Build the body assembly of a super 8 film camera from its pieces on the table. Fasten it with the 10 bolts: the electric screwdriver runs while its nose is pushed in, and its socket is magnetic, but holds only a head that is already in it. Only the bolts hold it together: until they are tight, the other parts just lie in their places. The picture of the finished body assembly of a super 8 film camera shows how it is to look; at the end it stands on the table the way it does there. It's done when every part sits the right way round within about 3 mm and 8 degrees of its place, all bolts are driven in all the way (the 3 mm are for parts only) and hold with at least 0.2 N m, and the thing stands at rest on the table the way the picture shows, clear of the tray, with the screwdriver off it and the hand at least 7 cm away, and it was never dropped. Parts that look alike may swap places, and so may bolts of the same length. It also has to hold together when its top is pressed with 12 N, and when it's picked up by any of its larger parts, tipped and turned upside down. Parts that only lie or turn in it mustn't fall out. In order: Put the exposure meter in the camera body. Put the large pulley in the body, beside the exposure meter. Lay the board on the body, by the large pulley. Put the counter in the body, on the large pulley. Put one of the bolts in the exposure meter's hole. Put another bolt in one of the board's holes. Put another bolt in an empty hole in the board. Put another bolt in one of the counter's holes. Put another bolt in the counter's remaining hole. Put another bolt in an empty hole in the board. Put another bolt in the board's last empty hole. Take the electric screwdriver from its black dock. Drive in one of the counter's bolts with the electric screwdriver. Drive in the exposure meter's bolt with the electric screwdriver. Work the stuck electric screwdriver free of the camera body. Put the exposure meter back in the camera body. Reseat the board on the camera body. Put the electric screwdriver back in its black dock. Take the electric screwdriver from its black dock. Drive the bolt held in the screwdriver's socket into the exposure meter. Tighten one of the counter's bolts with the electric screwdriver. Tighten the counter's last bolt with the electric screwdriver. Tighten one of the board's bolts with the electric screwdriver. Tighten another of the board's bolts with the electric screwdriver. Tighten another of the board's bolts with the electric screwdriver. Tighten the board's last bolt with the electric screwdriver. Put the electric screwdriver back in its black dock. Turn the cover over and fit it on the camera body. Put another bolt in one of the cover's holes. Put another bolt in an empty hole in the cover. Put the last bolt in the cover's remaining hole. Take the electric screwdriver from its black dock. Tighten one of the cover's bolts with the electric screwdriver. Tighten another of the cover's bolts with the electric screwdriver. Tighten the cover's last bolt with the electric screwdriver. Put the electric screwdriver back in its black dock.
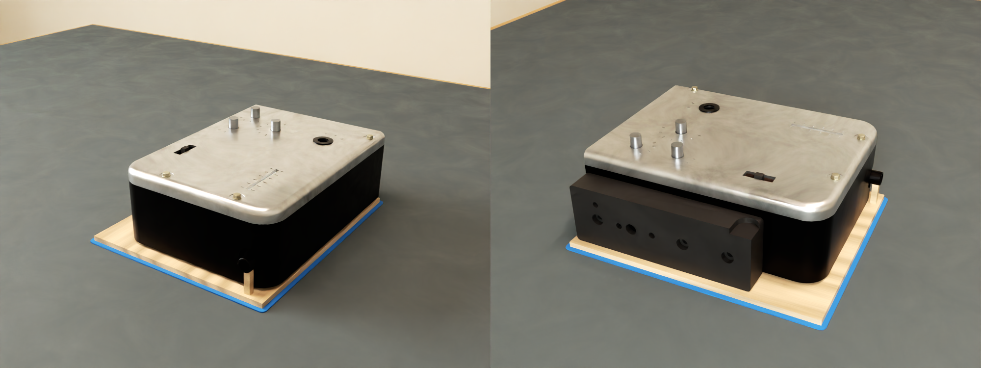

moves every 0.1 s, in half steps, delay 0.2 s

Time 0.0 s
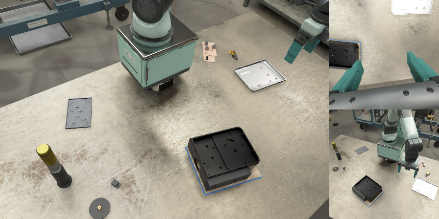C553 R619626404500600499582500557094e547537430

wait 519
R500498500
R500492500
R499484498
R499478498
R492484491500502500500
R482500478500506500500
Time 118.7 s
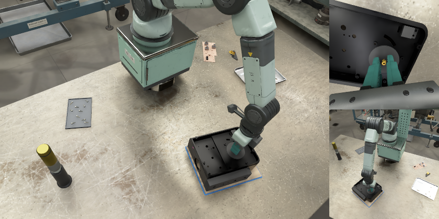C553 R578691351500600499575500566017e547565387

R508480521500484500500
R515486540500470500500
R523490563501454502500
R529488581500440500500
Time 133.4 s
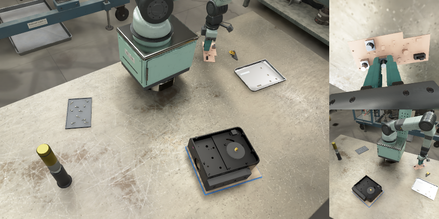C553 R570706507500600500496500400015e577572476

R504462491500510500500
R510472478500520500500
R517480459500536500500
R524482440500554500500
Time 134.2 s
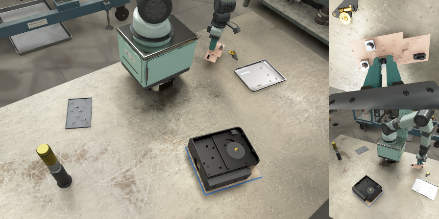C553 R575695494500600500458500409015e573561464

R526482406498572501500
R524484410500570500500
R521484405499572498500
R517484402500572500500
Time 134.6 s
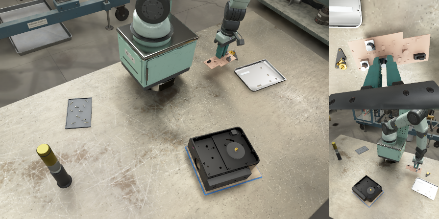C553 R581691475500600500417500444015e570555450

R516484401498572501500
R515484399498570501500
R513484396499572498500
R508486396499572498500
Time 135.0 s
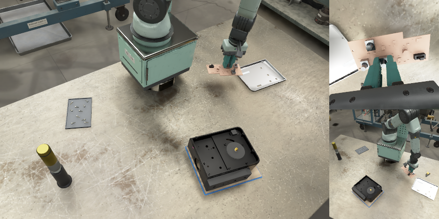C553 R586688454500600500400500495015e566552436

R504488396500570500500
R503490395500570500500
R499490392500572500500
R496490394498572501500
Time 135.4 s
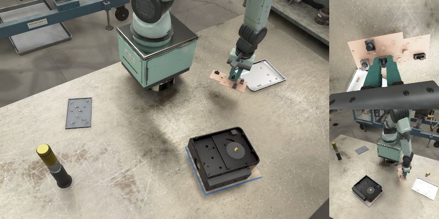C553 R588685431500600500412500547015e560550421

R492490392498572501500
R490490393500572500500
R486492394500572500500
R481494394500572500500
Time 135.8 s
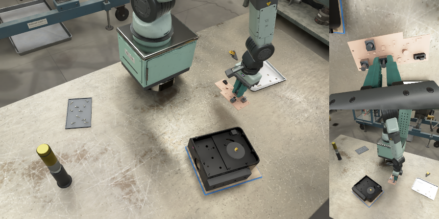C553 R587683408500600500450500586015e552550409

R479494393500572500500
R477496394498570501500
R475496391497572499500
R469496392499572498500
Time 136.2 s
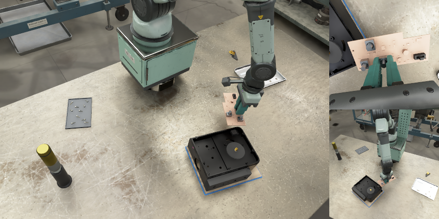C553 R583681381500600500509500600015e544553397

R465496397500572500500
R463496403500570500500
R460498402500570500500
R457498404500570500500
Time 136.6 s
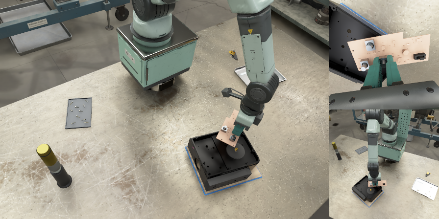C553 R577681361500600500554500584015e540555391

R459498415498562501500
R464500431498552501500
R475506452500536500500
R488514477500518500500
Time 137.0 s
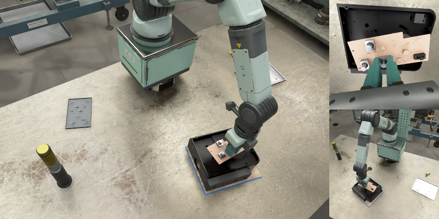C553 R568680341500600500588500548015e537560385

R497522492500506500500
R499528498
R499524498
R500516500
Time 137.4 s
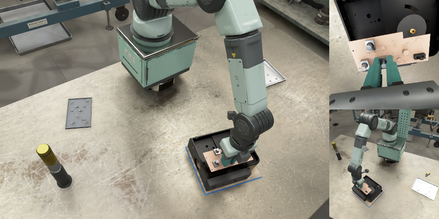C553 R564683334500600500595500531015e536564381

R500508500
hold
hold
hold
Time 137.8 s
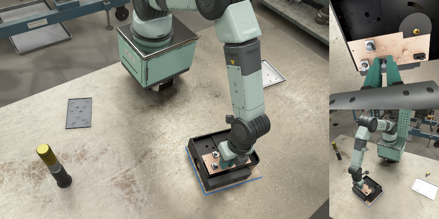C553 R564687334500600500595500531015e537567380

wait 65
R500500500
R501504502500502500500
R501506502
R500506500
R500506500
R500506500
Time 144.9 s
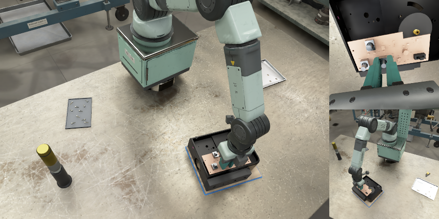C553 R564688334500600500595500531015e537567380

R500506500
R500506500
R500506500
R500504500
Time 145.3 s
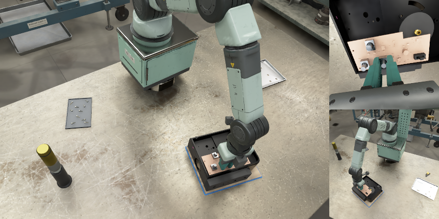C553 R564689334500600500595500531015e538568379

hold
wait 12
R500500500500500500514
R500500500500500500507
hold
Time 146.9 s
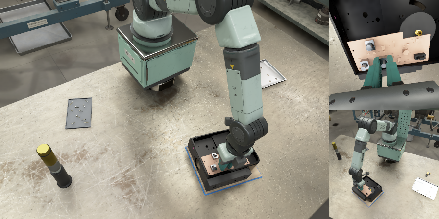C553 R564690334500600500595500531015e538569379

hold
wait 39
R500496500
R500490500
R501480502
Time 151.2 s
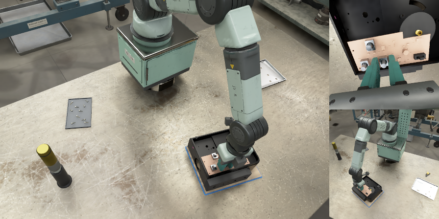C553 R564690334500600500595500531022e538568379

R503472505500498500511
R513472518500496500500
R526476534500494500522
R539474556500490500500
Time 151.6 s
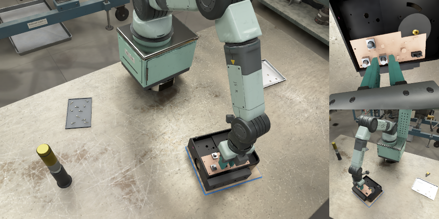C553 R565686335500600500595500531022e537566381

R547470572500488500500
R554468584500486500500
R555470588501486502500
R553474589501484502500
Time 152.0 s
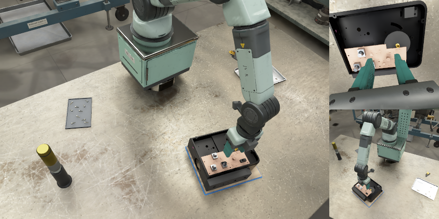C553 R574680348500600500592500539044e542557391

R551476593500484500500
R550478596500486500500
R548482597500486500500
R544484597502486499500
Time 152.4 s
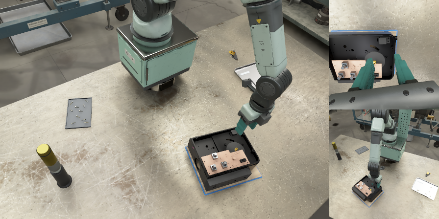C553 R584674365500600499588500548044e546552400

R542486599502486499500
R542488601500484500500
R537492597500484500500
R533494599500486500500
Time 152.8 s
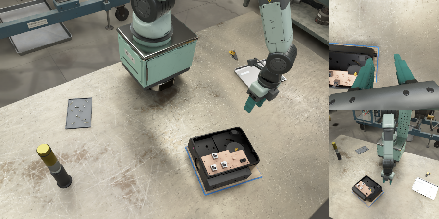C553 R594671387500600500582500557044e551547412

R532498605501486502500
R530500606500484500500
R526502602500486500500
R522506604502486499500
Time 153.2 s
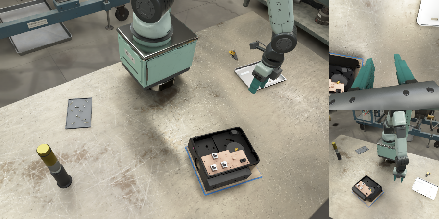C553 R601669409500600499575500566044e556545424

R521510602502486499500
R519512603500484500500
R517514603500484500500
R512516603500486500500
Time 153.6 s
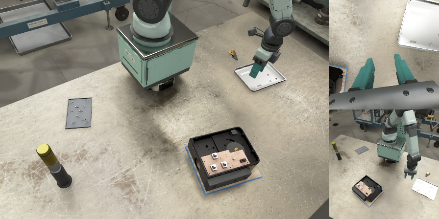C553 R606671431500600500568500573044e560545436

R509516602500486500500
R506520605500484500500
R503524604502486499500
R502528602502486499500
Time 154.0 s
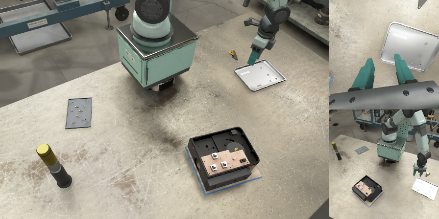C553 R609674453500600499559501581044e564548449

R501530603500484500500
R497532598500486500500
R496534599500486500500
R495532590500486500500
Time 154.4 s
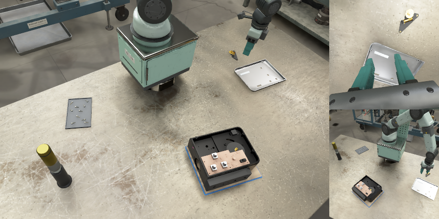C553 R610680476500600499550500587044e567553462

R494528574502488499500
R497524552502492499500
R499520529
R498520513500498500500
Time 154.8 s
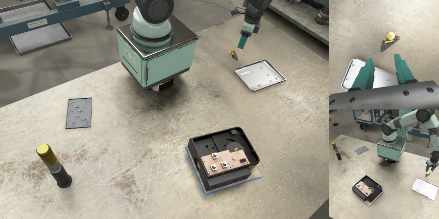C553 R609687495500600500541500591044e569559475

R500518504
R500514500
R499510498
hold
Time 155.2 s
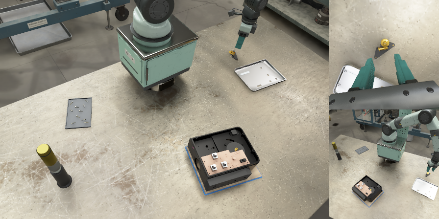C553 R609691499501600500539500592044e571563478

R500500500
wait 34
R500502500
R500506500
R500516500
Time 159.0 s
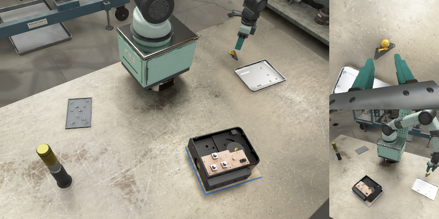C553 R608692499501600500539500592044e571564478

R500528500
R499540498
R499548498
R500546500
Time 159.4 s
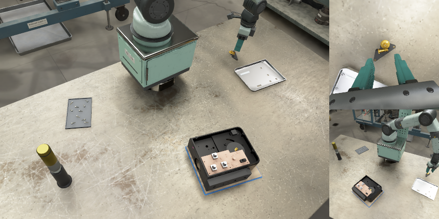C553 R608695499501600500539500592044e572566479

R501536502
R500520500
R499510498
R502504499500500500460
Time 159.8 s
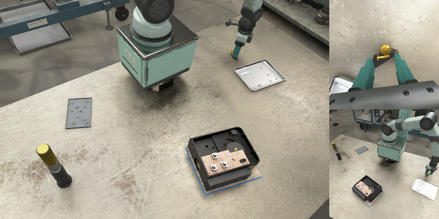C553 R608705499500600500539500592044e576573481

R500502500500500500460
R500500500500500500460
R500498500500500500460
R500500500500500500490
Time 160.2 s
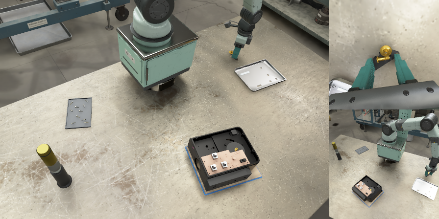C553 R608706499500600500539500592036e576574481

R500500500500500500490
R500500500500500500490
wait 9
Re495498508
hold
hold
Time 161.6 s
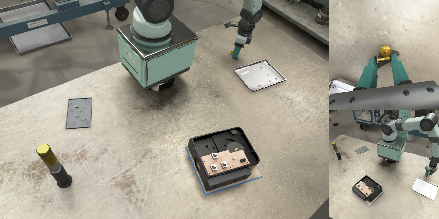C553 R608706499500600500539500592032e576574481

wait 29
R500498500
R500494500
R500486500
R500472500
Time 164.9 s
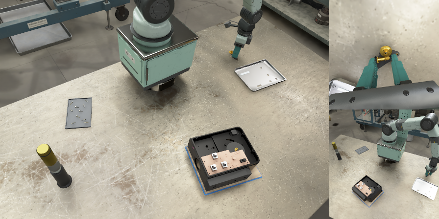C553 R608706499500600500539500592032e576574482

R500464496500498500500
R503466482494488499500
R504472465489476497500
R504478439483460499500
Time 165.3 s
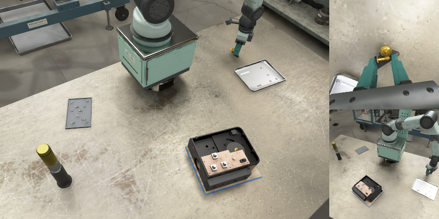C553 R608701498501600500538500592032e574570481

R506478414478448499500
R506476400476440503500
R504476396475442509500
R501478396475446513500
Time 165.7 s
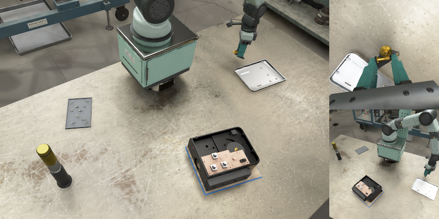C553 R609695486504599489512511599032e571565479

R499478392477448516500
R495480393481452519500
R492480392485454521500
R488482394489458523500
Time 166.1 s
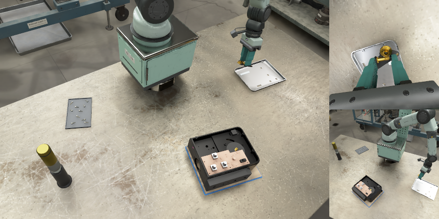C553 R610691464503596473469526591032e571561473

R488484394493462523500
R483484393496466524500
R480484392499470522500
R477486394501472521500
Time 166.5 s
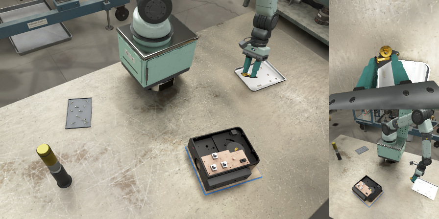C553 R607686437497594465435525572032e572558455

R474490398505474520500
R473490399509478518500
R473490399511482514500
R469492397514482510500
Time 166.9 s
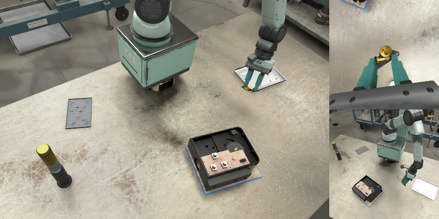C553 R602684415489593466419512557032e570556436

R467494401516484507500
R463494403517488504500
R460494405517492501500
R459496403520494497500
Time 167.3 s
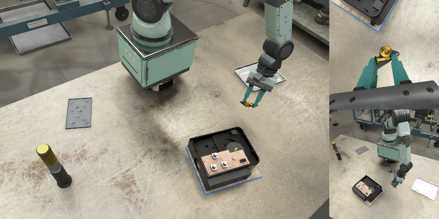C553 R596682395486595473412501548032e564555420

R457496404522494493500
R457498411520498487500
R455498413519502486500
R461500425517502485500
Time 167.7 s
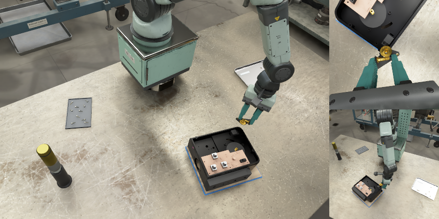C553 R587681375489598486410496543032e551556400

R469502446513502487500
R482510467509502492500
R492516484502502496500
R497524495
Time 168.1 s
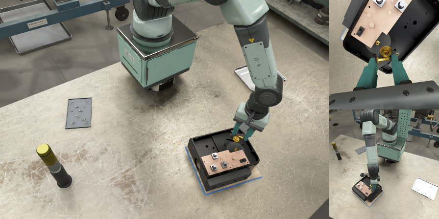C553 R579681359499600498410500544032e534559384

R497528499500500500500
R500522500
R500512500
hold
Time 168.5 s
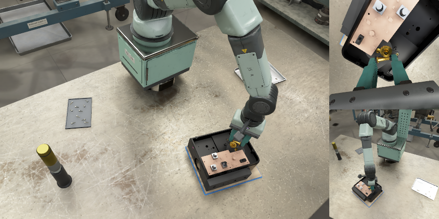C553 R578686357500600500410500544032e533563380

hold
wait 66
R500502500
R500504500
R500506500
